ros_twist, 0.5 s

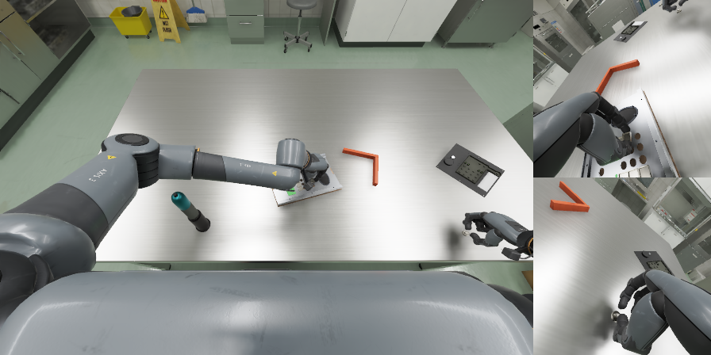R 282 -640 15, 1 0 -100, 99 -15 1, 0, tips 17 35 108, 25 58 109, 6 44 75, -13 40 67. L 469 -162 29, -1 0 -100, -50 87 1, 2, tips 16 -33 123, 25 -60 125, 6 -44 67, -13 -42 60. Base. Head 0 60. Camera 117 0 646, 50 0 -87, 0 -100 0

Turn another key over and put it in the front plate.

right_twist: {linear: {x: 0.000, y: 0.000, z: -0.001}, angular: {x: 0.00, y: 0.00, z: 0.00}}
right_gripper: {position: 0.001}
right_thumb: {thumb_x: 0.000, thumb_y: 0.000, thumb_z: 0.000}
right_index: {index_x: 0.000, index_y: 0.000, index_z: 0.000}
right_middle: {middle_x: 0.000, middle_y: 0.000, middle_z: 0.000}
right_ring: {ring_x: 0.000, ring_y: 0.000, ring_z: 0.000}
left_twist: {linear: {x: 0.000, y: 0.000, z: 0.000}, angular: {x: 0.00, y: 0.00, z: 0.00}}
left_gripper: {position: 0.008}
left_thumb: {thumb_x: -0.003, thumb_y: 0.017, thumb_z: 0.003}
left_index: {index_x: 0.000, index_y: -0.017, index_z: 0.003}
left_middle: {middle_x: 0.000, middle_y: 0.000, middle_z: 0.000}
left_ring: {ring_x: 0.000, ring_y: 0.000, ring_z: 0.000}
cmd_vel: {linear: {x: 0.000, y: 0.000}, angular: {z: 0.000}}
head: {pan: 0.00, tilt: 0.00}
